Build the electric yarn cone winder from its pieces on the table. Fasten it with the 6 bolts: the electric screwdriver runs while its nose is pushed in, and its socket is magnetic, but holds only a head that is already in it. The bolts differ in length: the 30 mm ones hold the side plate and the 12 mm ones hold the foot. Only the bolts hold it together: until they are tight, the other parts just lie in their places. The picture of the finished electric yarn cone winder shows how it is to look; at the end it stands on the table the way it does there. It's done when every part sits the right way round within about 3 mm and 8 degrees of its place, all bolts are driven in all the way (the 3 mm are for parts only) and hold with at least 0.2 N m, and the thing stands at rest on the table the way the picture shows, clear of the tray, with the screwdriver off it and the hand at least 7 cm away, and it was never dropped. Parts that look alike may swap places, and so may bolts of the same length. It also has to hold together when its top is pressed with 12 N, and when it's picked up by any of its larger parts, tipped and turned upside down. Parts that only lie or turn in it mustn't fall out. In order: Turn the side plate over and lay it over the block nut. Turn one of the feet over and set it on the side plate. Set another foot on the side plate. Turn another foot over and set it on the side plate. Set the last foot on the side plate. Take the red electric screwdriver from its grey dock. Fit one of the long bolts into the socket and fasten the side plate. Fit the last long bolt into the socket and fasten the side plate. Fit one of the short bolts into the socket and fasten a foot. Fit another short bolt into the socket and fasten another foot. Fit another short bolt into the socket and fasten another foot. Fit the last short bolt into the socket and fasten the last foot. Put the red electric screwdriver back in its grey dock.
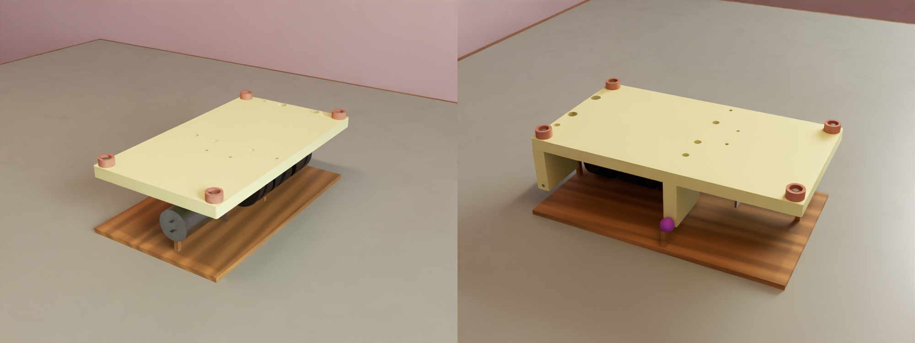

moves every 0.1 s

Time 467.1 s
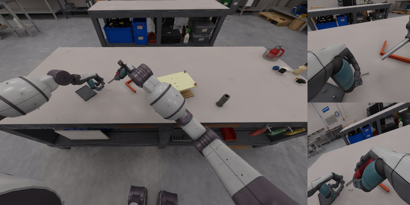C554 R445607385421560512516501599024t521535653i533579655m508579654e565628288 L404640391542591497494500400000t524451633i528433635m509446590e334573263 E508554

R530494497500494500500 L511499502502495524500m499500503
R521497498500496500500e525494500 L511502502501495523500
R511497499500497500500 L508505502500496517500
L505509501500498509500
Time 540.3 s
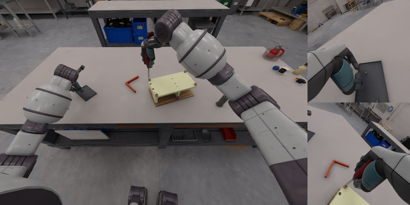C554 R491592396496600504448494585023t520535653i534578655m509579654e594584313 L359643384501599511596502474002t524458634i527425636m508446593e362618261 E508554

R501504500500500498500 L502510504500493500500t501496498i501504498m500500497
R501505500 L503514506500491500500t500499500i500501500m500499500
R500504500 L502516506500491500500i500499500m500500501
R500504500 L501514504500494500500
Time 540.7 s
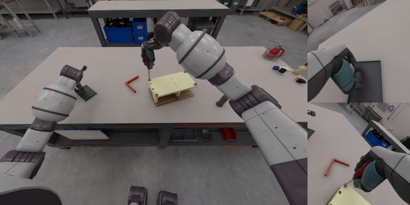C554 R491594396498600504448496586023t520535653i534578655m509579654e595583312 L359647386501599511599501484000t524456633i527427635m508445592e366621265 E508554

R499504500 L500510502i500499500
R500504499
R500503499
R501503500
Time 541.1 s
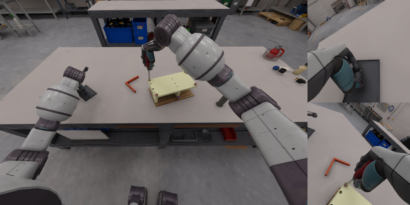C554 R491596396498600504448495585023t520535653i534578655m509579654e595584312 L359650386500599511599501486000t524456633i527427635m508446593e368622265 E508554

R500502500
Rm499491497 Lt500501500
R500501500
R500501501
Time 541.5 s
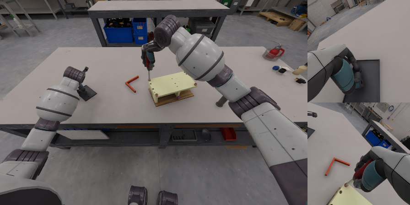C554 R491596396498600504448495585023t520535653i534578655m509578654e595584312 L360650386500599511599501486000t524457633i527427635m508446593e368622265 E508554

hold
R499501501
R499501500
R499501499
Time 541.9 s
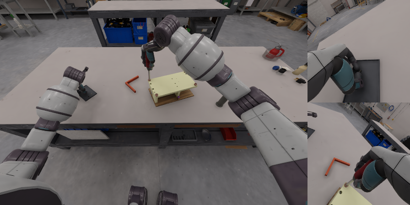C554 R491596396498600504448496585023t520535653i533578655m508578654e594584312 L359650386500599511599501486000t524457633i527427635m508446593e368622265 E508554

hold
R501501499
R502501500
R502501501
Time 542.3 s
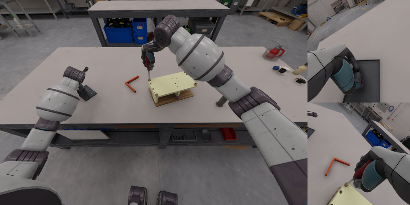C554 R491596396498600504448495585023t520535653i533578655m508578654e595585312 L360650386500599511599501486000t524457633i527427635m508446593e368622265 E508554

R502501502
R501501502
R500500502
R499498501
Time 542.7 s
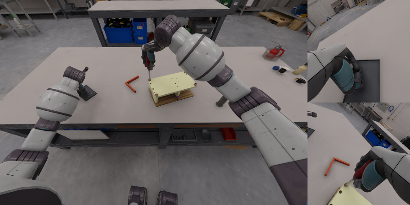C554 R491596396498600504448495585023t520535653i533578655m508578654e595584312 L359650386500599511599501486000t524457633i527427635m508446593e368622265 E508554

R499496500
R499495499
hold
hold
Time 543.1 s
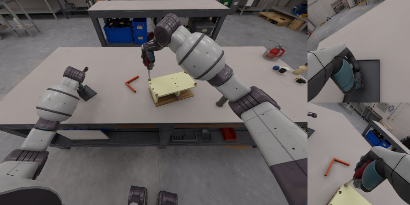C554 R491595396498600504448496585023t520535653i533578655m508578654e594584312 L360650386500599511599501486000t524457633i527427635m508446593e368622265 E508554

hold
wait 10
Rt503527491
hold
hold
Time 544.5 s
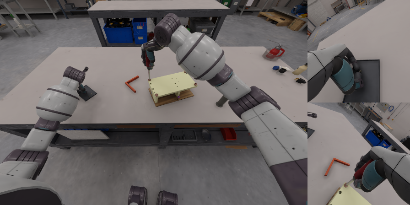C554 R491595396498600504448495585023t520535653i533578655m508578654e594584312 L360650386500599511599501486000t524457633i527427635m508446593e368622265 E508554

hold
hold
hold
Lt500500501
hold
hold
hold
hold
hold
hold
hold
Lt500500499
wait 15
L500501499
hold
hold
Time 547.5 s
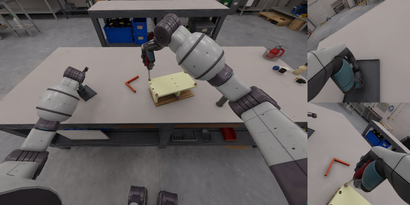C554 R491595396498600504448495585023t520535653i533578655m508579654e594584312 L359650386500599511599501486000t524456633i527427635m508446593e368622265 E508554

L500501500t500499501i500501501
Lt500496501i500504501
hold
Lt500496500i501505500
Lt500496500i501505500
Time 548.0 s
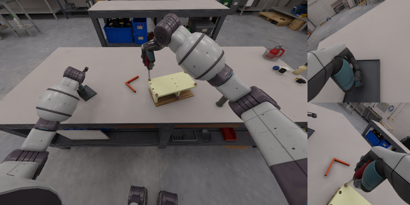C554 R491595396498600504448495585023t520535653i533578655m508579654e594584312 L359650386500599511599501486000t524452633i528432636m508446593e368622265 E508554

L501501500t500496500
Lt500501500i500501500
Lt500498499i500503499m500500499
Lt501496497i501505497m500500496
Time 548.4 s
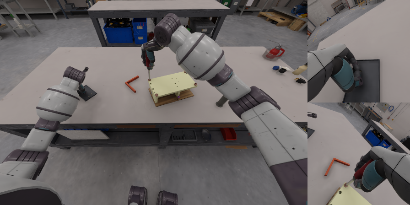C554 R491595396498600504448495585023t520535653i533578655m508579654e594584312 L360650386500599511599501486000t524451633i528434635m508446592e368622265 E508554

Lt501494497i501506497
Lt501496498i501504498m500500496
Lt500497499i500503499m500500496e530523502
Lm500500496
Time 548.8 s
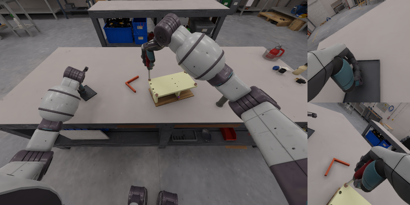C554 R491595396498600504448495585023t520535653i533578655m508579654e595584312 L360650386501599511599500486000t524450633i528435635m508446587e371625265 E508554

L501502499500499500500m500500497
hold
hold
hold
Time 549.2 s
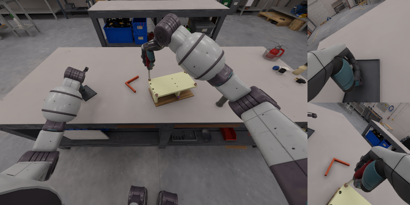C554 R491595396498600504448495585023t520535653i533578655m508579654e595584312 L360650386500599511599501487000t524450633i528435635m509446585e376628266 E508554

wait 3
R500499500
hold
R500500500
R499501500
R499503500
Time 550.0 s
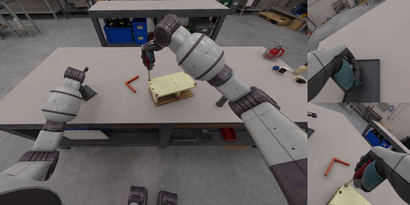C554 R491596396498600504448495585023t520535653i533578655m508579654e594584312 L360650386500599511599501487000t524450633i528435635m509446585e375628266 E508554

R499504500
R500505499
R501505499
R501507499
